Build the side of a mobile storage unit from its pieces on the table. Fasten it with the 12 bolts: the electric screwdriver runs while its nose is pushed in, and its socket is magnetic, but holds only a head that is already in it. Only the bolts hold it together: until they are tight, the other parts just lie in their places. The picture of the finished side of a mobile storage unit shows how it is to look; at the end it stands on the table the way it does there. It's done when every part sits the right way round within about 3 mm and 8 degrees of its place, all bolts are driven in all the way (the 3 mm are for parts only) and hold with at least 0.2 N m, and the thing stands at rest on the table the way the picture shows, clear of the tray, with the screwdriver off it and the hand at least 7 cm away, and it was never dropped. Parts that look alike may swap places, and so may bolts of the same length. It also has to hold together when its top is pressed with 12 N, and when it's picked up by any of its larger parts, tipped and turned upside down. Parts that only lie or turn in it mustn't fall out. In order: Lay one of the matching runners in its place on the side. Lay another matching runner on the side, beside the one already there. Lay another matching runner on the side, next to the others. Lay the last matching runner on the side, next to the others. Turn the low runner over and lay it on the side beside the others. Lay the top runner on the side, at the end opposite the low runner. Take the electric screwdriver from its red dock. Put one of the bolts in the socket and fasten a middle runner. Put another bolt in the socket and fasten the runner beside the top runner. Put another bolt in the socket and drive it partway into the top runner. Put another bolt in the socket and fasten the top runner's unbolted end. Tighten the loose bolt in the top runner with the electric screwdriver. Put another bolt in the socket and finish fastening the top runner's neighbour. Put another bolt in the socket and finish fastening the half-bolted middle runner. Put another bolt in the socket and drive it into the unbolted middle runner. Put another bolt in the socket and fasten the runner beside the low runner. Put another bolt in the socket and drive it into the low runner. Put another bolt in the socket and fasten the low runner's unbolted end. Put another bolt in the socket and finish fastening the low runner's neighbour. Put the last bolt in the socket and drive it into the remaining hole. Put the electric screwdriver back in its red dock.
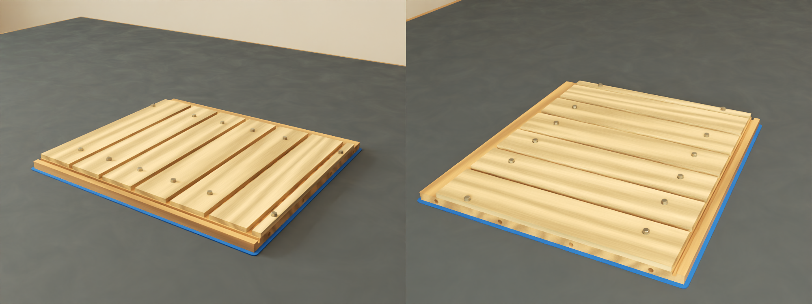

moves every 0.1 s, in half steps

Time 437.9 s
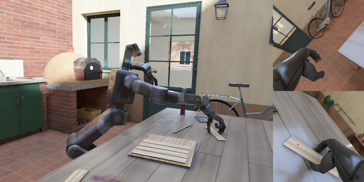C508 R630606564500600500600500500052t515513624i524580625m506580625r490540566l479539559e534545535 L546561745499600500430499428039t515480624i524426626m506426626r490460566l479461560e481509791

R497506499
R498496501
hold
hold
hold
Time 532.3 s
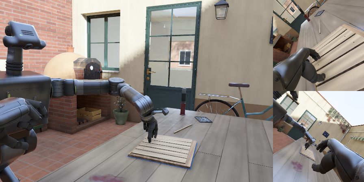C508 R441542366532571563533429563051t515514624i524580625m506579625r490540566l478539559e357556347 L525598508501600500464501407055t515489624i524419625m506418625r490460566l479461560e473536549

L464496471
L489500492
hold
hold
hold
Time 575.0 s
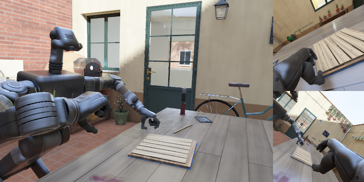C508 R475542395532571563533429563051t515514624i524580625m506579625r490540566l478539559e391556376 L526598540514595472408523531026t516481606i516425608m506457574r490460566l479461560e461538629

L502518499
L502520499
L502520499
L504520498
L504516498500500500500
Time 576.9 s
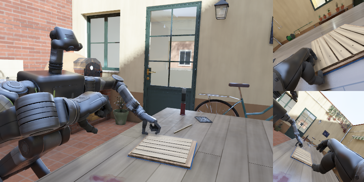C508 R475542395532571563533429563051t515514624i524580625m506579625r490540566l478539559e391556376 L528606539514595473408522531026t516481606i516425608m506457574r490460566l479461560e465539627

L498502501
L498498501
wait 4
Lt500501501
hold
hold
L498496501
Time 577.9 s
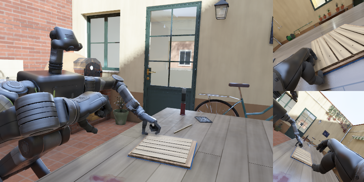C508 R475542395532571563533429563051t515514624i524580625m506579625r490540566l478539559e391556376 L527607539514595473408522531026t516482607i516425608m506457574r490460566l479461560e465539627

hold
hold
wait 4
L500498500
L500500500
L502500499
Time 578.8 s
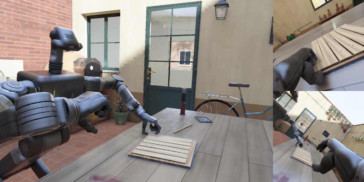C508 R475542395532571563533429563051t515514624i524580625m506579625r490540566l478539559e391556376 L528606539514595472408522531027t516482607i516425608m506457574r490460566l479461560e465539627

Lt500499500
L498498501
Lt500499500
Lt500499499
hold
hold
Lt500501500
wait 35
L499498498
hold
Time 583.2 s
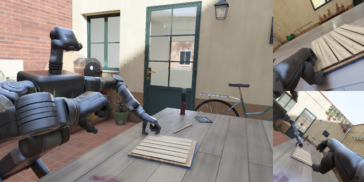C508 R475542395532571563533429563051t515514624i524580625m506579625r490540566l478539559e391556376 L528606539514595472408522531026t516482606i516425608m506457574r490460566l479461560e465539626

hold
L500496500
L502496499
L503498501
L503500501
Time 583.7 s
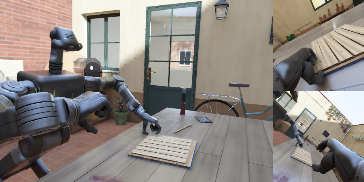C508 R475542395532571563533429563051t515514624i524580625m506579625r490540566l478539559e391556376 L528606539514595472408522531026t516482606i516425608m506457574r490460566l479461560e466539626

hold
hold
hold
hold
hold
Lt501500501
hold
hold
Lt499500500
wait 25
Lt499501500
hold
hold
hold
hold
Lt500501500
L498496501
hold
L500496500500500500500
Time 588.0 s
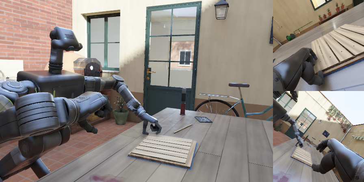C508 R475542395532571563533429563051t515514624i524580625m506579625r490540566l478539559e391556376 L528606539514595473408522531027t516483606i516425608m506457574r490460566l479461560e466539626

L500496500t500499500
L499496498
L499496498
hold
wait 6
L500498500t501500500
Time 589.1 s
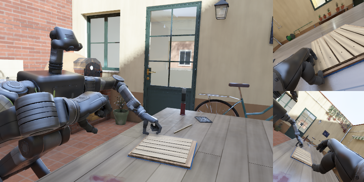C508 R475542395532571563533429563051t515514624i524580625m506579625r490540566l478539559e391556376 L529606539514595473408522531026t516482607i516425608m506457574r491460566l479461560e466539626

L502498499
hold
hold
hold
Lt499499500
hold
hold
Lt500499499
L500498500t500499499
hold
hold
hold
hold
hold
hold
hold
hold
Lt500498500
hold
Lt500498499
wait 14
Lt500499499
Lt501499499
hold
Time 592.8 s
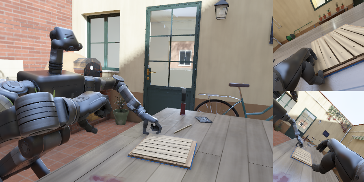C508 R475542395532571563533429563051t515514624i524580625m506579625r490540566l478539559e391556376 L529606538513595473408522531026t517482606i516425608m506457574r491460566l479461560e466539626

hold
Lt501499500
Lt499501501
L498498501t499501501
hold
Lt499501501
L498498501t499502501
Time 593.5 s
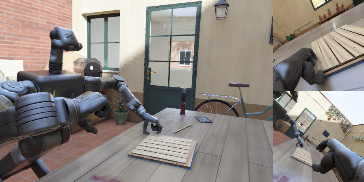C508 R475542395532571563533429563051t515514624i524580625m506579625r490540566l478539559e391556376 L529606538513595473408522531025t517481606i516425608m506457574r491460566l479461560e467539626

L498496501
L500496500t498502501
L501496502t499501500
L501496502
hold
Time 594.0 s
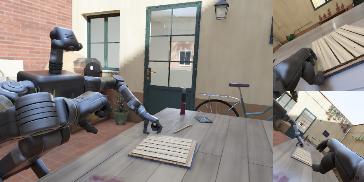C508 R475542395532571563533429563051t515514624i524580625m506579625r490540566l478539559e391556376 L530605538513595473408522531027t516482607i516425608m506457574r491460566l479461560e466539626

L500494500t500499500
hold
hold
Lt501500500
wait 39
L496498502
L492498502
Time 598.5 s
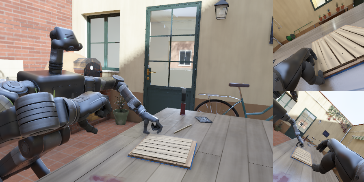C508 R475542395532571563533429563051t515514624i524580625m506579625r490540566l478539559e391556376 L530605538514595473408522531026t516482607i516425608m506457574r491460566l479461560e466539626

L490500503
L491500504
L495502503
L496502502
L497502499
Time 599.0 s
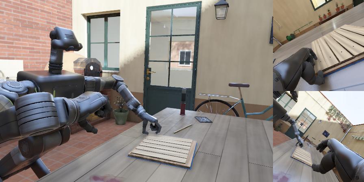C508 R475542395532571563533429563051t515514624i524580625m506579625r490540566l478539559e391556376 L528606539514595473408522531026t516482607i516425608m506457574r491460566l479461560e465539626

L497504499
L497504499
hold
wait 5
L500498500t499500500
L502498499
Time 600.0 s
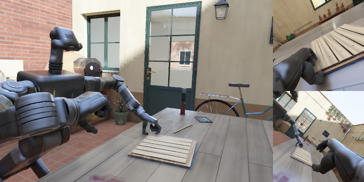C508 R475542395532571563533429563051t515514624i524580625m506579625r490540566l478539559e391556376 L528606539513595473408522531026t516482607i516425608m506457574r491460566l479461560e466539626

L503498501
L503498501
L503498501
hold
L503498501
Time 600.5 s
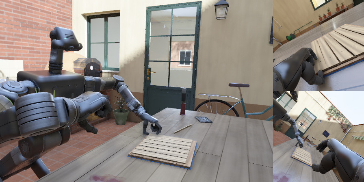C508 R475542395532571563533429563051t515514624i524580625m506579625r490540566l478539559e391556376 L529606539513595473408522531026t516482607i516425608m506457574r491460566l479461560e466539626

L504498500
hold
L502498499
Lt500499499
hold
hold
Lt501499499
hold
hold
hold
Lt500498500
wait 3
L500496500
L500494500t499498499
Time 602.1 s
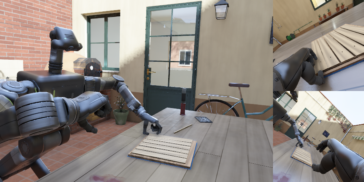C508 R475542395532571563533429563051t515514624i524580625m506579625r490540566l478539559e391556376 L529606539513595473408522531027t517482607i516425608m506457574r491460566l479461560e466539626

hold
L502494499t499498499
hold
L502496499
Lt500498499
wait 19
Lt500499499
hold
hold
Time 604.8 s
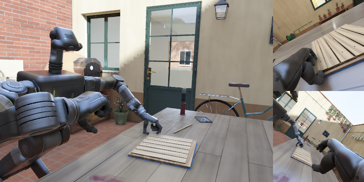C508 R475542395532571563533429563051t515514624i524580625m506579625r490540566l478539559e391556376 L529606539513595473408522531026t517482606i516425608m506457574r491460566l479461560e466539626

Lt501499500
hold
hold
hold
Lt500498499
hold
Lt499499499
hold
Lt499499499
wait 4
Lt500499500
Lt501499499
hold
Lt500498499
L502494499
hold
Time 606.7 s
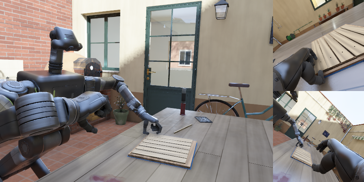C508 R475542395532571563533429563051t515514624i524580625m506579625r490540566l478539559e391556376 L529606539513595473408522531026t517482606i516425608m506457574r491460566l479461560e466539626

L503496501
L503496501
L504496503
L502496504
hold
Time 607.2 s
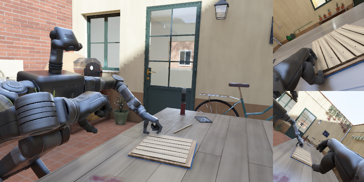C508 R475542395532571563533429563051t515514624i524580625m506579625r490540566l478539559e391556376 L530605540514595473408522531026t517481606i516425608m506457574r491460566l479461560e465539626

L500496500t499499500
L500496500
L501496502
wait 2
Lt501500500
hold
Lt500500499
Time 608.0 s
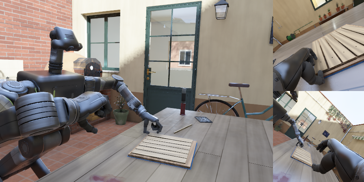C508 R475542395532571563533429563051t515514624i524580625m506579625r490540566l478539559e391556376 L530605540514595473408522531026t517482607i516425608m506457574r491460566l479461560e465539627

hold
hold
hold
Lt501500500
hold
Lt502500500
hold
L498498501
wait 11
Lt499500500
hold
hold
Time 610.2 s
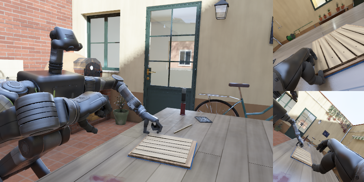C508 R475542395532571563533429563051t515514624i524580625m506579625r490540566l478539559e391556376 L530605540514595473408522531026t518482606i516425608m506457574r491460566l479461560e465539627

hold
hold
hold
Lt499500500
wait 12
L498500501
hold
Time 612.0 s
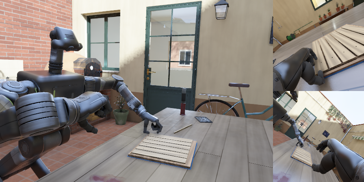C508 R475542395532571563533429563051t515514624i524580625m506579625r490540566l478539559e391556376 L530605540514595473408522531026t517482606i516425608m506457574r491460566l479461560e465539627

L498502501
hold
L498502501
hold
L498504501
hold
Lt500501501
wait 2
Lt499501501
hold
